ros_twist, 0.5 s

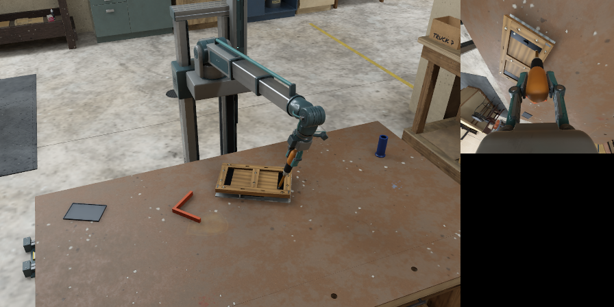R 867 76 221, -29 -13 -95, 95 2 -30, 34. Base. Camera 2134 -567 1209, -79 25 -56, 31 95 -2

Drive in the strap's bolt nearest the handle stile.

twist: {linear: {x: -0.006, y: -0.002, z: -0.015}, angular: {x: -0.01, y: 0.01, z: 0.00}}
gripper: {position: 0.000}
cmd_vel: {linear: {x: 0.000, y: 0.000}, angular: {z: 0.000}}
